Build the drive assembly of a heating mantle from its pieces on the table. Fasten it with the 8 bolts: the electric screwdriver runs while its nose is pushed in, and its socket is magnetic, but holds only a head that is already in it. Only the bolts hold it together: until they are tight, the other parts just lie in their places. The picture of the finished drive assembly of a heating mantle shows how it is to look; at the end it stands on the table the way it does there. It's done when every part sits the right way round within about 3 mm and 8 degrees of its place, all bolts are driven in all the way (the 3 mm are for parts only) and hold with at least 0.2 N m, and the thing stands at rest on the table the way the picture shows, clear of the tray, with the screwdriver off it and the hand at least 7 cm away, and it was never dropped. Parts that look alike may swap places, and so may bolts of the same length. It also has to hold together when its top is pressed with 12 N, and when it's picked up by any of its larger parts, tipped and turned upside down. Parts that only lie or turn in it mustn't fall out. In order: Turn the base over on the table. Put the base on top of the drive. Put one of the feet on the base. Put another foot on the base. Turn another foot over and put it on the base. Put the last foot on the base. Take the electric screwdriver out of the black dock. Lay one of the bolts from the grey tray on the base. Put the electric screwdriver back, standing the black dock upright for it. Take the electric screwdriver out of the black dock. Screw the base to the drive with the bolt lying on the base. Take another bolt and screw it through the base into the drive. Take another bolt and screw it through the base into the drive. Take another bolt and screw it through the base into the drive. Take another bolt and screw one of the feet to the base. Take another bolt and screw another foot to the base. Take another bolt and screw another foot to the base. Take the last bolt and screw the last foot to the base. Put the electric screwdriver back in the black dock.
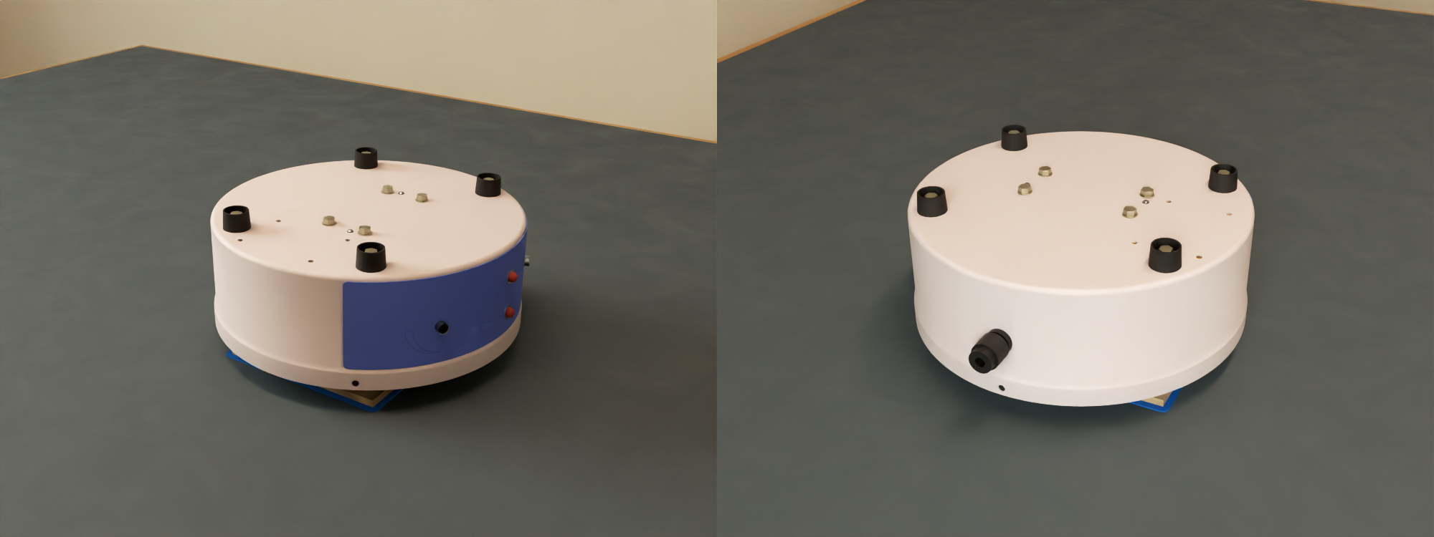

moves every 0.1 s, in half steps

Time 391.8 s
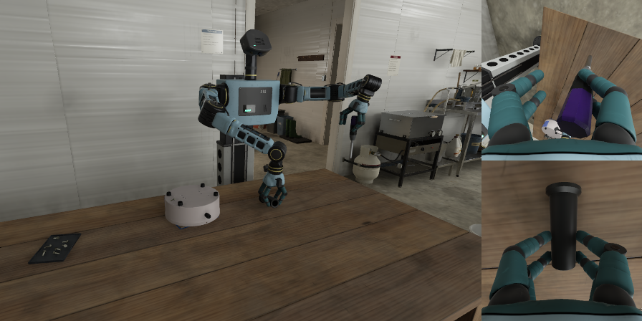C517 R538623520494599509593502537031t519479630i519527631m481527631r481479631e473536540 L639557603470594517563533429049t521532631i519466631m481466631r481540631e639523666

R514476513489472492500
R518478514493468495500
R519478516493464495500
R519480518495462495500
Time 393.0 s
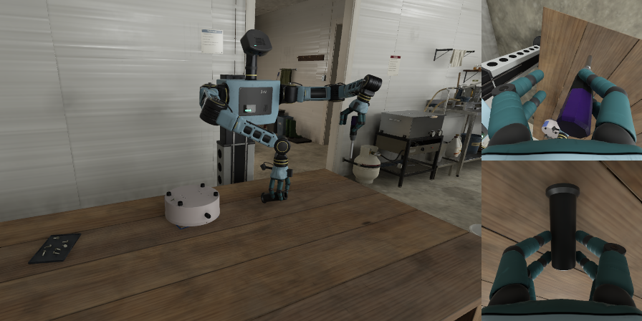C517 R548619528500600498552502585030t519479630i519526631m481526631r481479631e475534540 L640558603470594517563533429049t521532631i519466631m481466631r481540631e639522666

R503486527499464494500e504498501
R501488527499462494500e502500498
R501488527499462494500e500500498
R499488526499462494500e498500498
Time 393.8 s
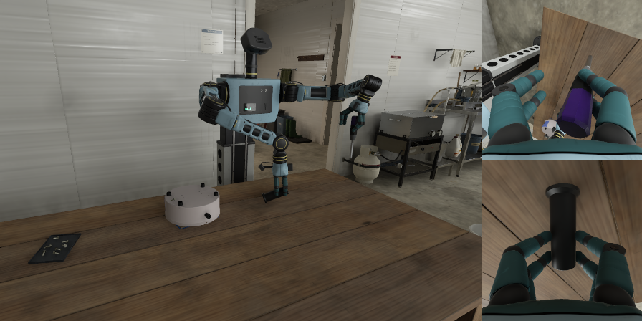C517 R551618536507600497508502600030t519479630i519526631m481526631r481479631e473533540 L640558603470594517563533429049t521532631i519466631m481466631r481540631e639523666

R485486526502464490500 Le501498494
R483486525502464490500
R483488523502464490500
R483488523504464491500
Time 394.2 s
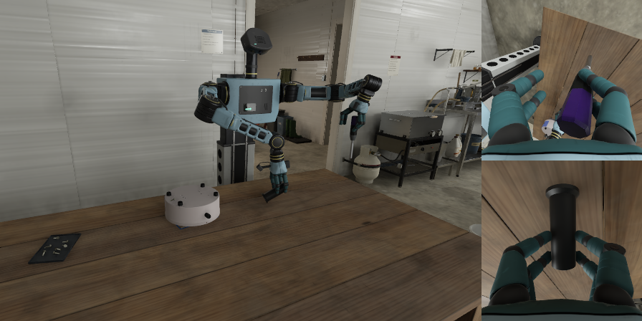C517 R550617540513599500485502599030t519479630i519525631m481526631r481479631e469532539 L640557603470594517563533429049t521532631i519466631m481466631r481540631e639523666

R482490521503464493500
R480490520503464493500
R480490520505464493500
R480490520505464493500
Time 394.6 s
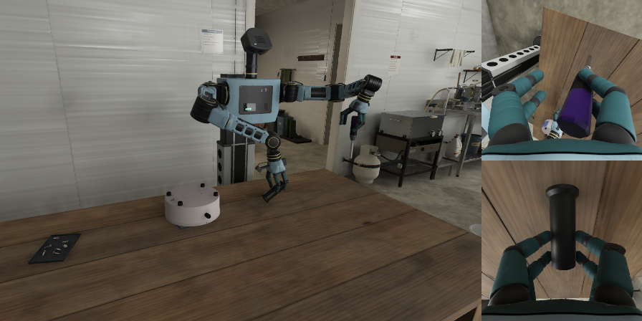C517 R548616544518598505460502592030t519479630i519525631m481526631r481479631e465532539 L640558603470594517563533429049t521532631i519466631m481466631r481540631e639523666

R478490518507462493500
R478490518507462493500
R477490516507464493500
R477490512507464493500
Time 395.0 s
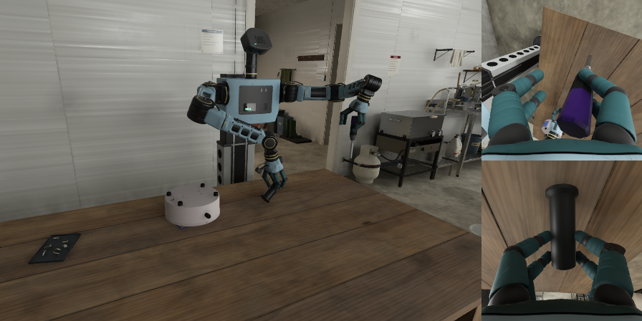C517 R546615547520597513440502580030t519479630i519525631m481526631r481479631e462533539 L640558603470594517563533429049t521532631i519466631m481466631r481540631e639523666

R474488507510466490500i500469486
R473486505514468489500
R469486500519472485500
R470486498521472486500
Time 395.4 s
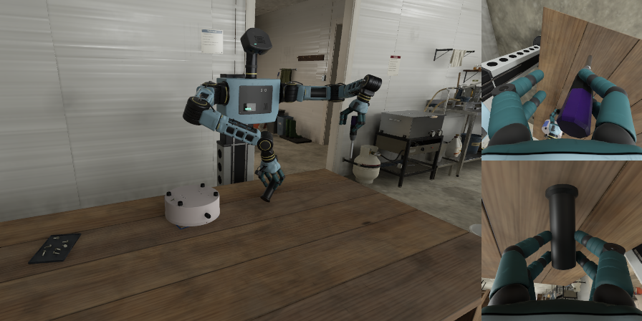C517 R542614548524594524425502566029t519479630i519525631m481526631r481479631e457534540 L640557603470594517563533429049t521532631i519466631m481466631r481540631e639523666

R471486494523474484500
R473488493523476484500
R474488489525484485500
R476488485527494485500
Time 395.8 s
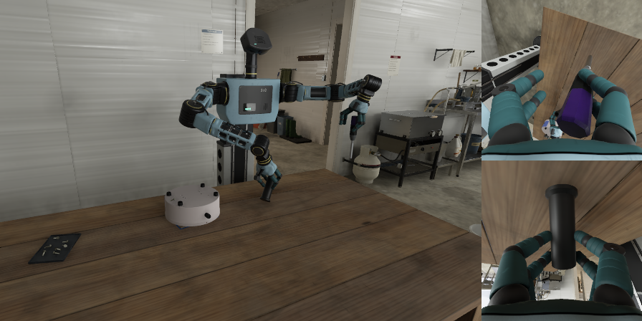C517 R539612547528587540416503554029t519479630i519525631m481526631r481479631e453538541 L640557603470594517563533429049t521532631i519466631m481466631r481540631e639523666

R478490486527500487500
R480490486525500489500
R483490491520500490500
R485490493518500493500
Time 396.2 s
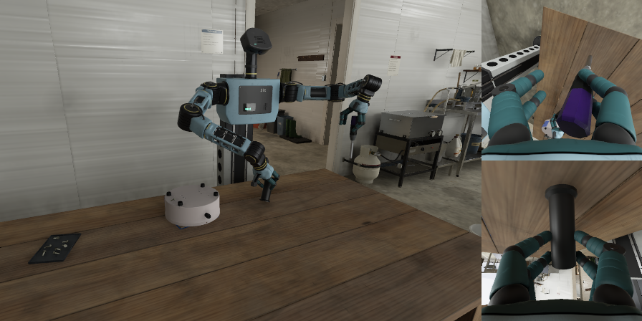C517 R536611543535578551416503554029t519480630i519525631m481526631r481479631e451541542 L640557603470594517563533429049t521532631i519466631m481466631r481540631e639523666

R488492498513502496500
R490492500509502498500
hold
hold
